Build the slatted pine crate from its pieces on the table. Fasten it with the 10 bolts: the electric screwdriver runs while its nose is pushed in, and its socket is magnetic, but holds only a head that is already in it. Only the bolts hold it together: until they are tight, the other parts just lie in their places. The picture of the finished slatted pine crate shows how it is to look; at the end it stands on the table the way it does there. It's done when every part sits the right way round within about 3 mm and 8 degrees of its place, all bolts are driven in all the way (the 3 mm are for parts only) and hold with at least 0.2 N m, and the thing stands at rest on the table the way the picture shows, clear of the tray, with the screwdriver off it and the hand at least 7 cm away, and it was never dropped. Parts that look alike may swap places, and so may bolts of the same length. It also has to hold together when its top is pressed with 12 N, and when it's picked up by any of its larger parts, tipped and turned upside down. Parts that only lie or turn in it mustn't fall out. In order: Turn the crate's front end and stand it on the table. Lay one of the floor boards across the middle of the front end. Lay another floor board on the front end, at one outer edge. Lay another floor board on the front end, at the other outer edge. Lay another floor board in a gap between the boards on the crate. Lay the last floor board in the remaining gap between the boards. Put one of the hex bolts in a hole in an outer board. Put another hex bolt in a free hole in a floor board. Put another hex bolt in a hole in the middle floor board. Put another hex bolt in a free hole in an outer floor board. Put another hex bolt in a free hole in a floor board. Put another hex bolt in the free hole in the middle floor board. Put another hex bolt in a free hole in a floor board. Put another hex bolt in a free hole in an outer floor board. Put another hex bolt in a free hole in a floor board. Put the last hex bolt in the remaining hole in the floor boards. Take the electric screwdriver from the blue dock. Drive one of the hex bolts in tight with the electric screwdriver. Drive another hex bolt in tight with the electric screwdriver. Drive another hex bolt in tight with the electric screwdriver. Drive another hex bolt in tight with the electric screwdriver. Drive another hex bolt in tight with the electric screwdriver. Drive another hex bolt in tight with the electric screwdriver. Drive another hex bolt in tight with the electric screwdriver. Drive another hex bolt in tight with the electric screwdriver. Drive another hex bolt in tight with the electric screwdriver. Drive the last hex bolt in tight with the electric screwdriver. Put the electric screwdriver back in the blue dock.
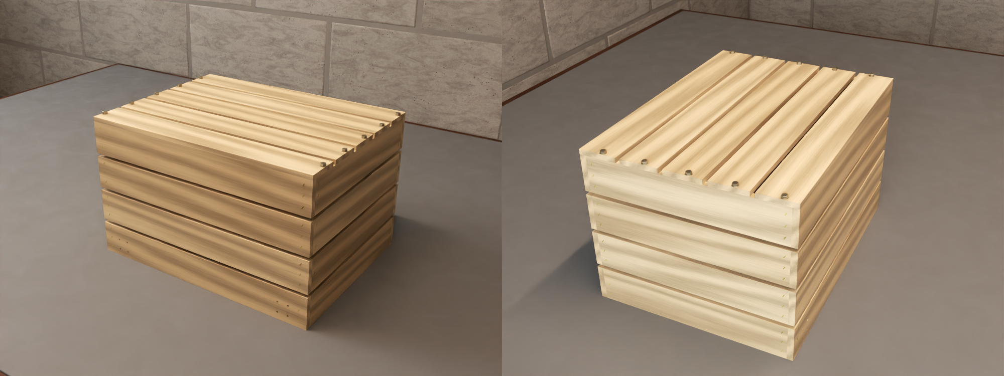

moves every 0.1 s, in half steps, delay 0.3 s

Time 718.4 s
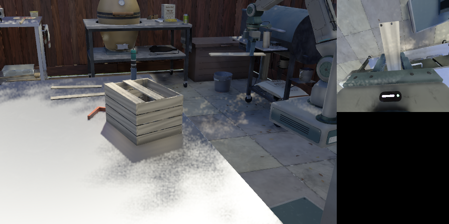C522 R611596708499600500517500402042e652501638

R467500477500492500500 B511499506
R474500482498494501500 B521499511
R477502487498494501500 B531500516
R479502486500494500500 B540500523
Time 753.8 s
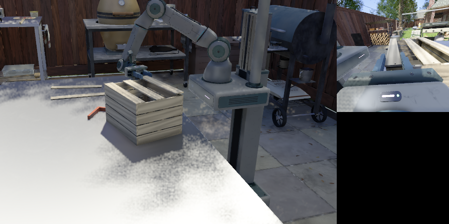C522 R475614651558500419419499442042e484537697

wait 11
R499500498497500500500
hold
hold
hold
hold
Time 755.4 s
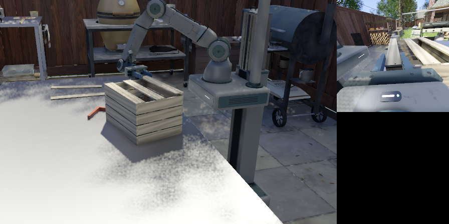C522 R475614651558500419419499442042e484538697

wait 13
R500500500500500500514
R500500500500500500510
hold
hold
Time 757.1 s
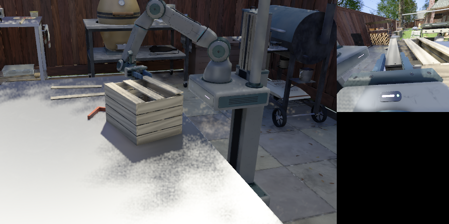C522 R475614651558500419419499442045e484538697

R500496500
R502486499
R503480498502496503540
R508480494506488511540
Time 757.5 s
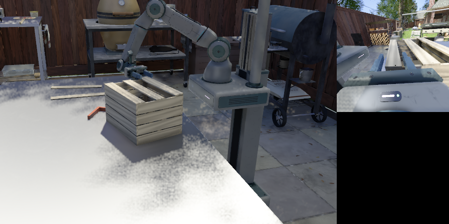C522 R475614651558500419419499442052e484538697

R512486489512480519540
R517492482516470528518
R519494478518464534500
R519494478521462537500
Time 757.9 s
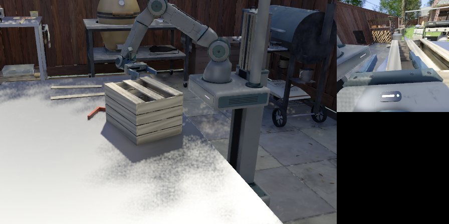C522 R476611650563505422422496437105e486534695

R520494480522460539500
R520496480520460540500
R517498477518460539500
R516500478513460540500
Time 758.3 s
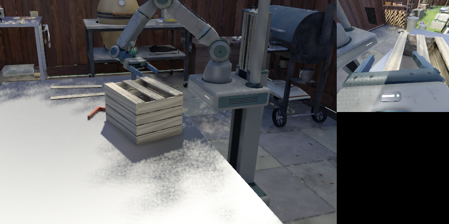C522 R480609645576533444443491418110e491525685

R515500476510460543500
R513500477507462545500
R512502476504462545500
R511502474501460544500
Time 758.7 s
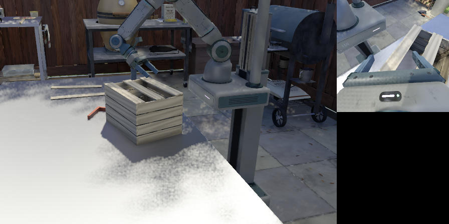C522 R483609641575558469469489405110e501515675

R509502473500460543500
R509504473497462542500
R508506471494462542500
R507504472493464540500
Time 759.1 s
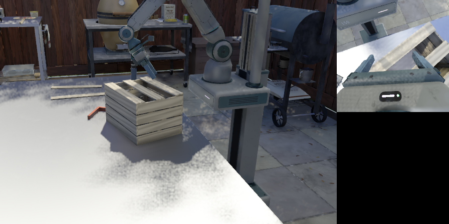C522 R486610635554584494506489401110e514506668

R505502474492468536500
R506502478492474529500
R504502482494480522500
R503502485496484518500
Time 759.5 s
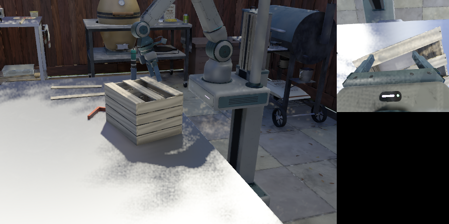C522 R488611629527596502536492407110e527500666

R503500488497486515500
R501500492497488512500
R501500494497490510500
R501502494498494507500
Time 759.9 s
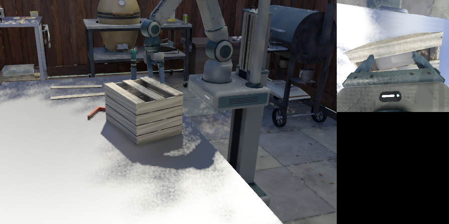C522 R488611625511599501550496413110e534497667

R501500494498496507500
R500500497498496504500
R500500497498496504500
R500500497
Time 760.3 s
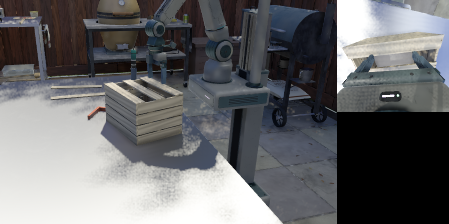C522 R489611623504600500556498417110e537496667

R500500497500498503500
hold
R500500500
hold
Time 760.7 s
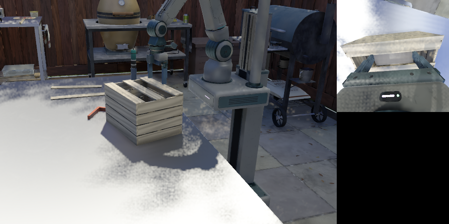C522 R489611623501600499558499418110e538495667

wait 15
R501502502
R504508505
R506516508
R510522513
R511522512
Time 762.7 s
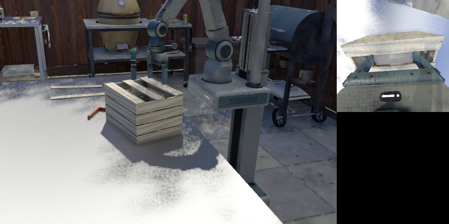C522 R489612623500600499558499419110e538495667

R510518510
R506514508500498500500
R504510505
R502506503
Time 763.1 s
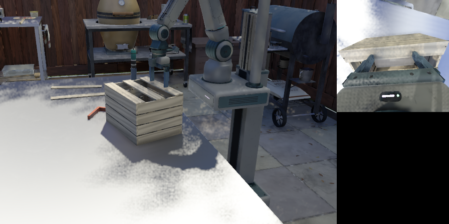C522 R491616625500600499558499418110e537495667

R504508505
hold
R505508504
R506508501
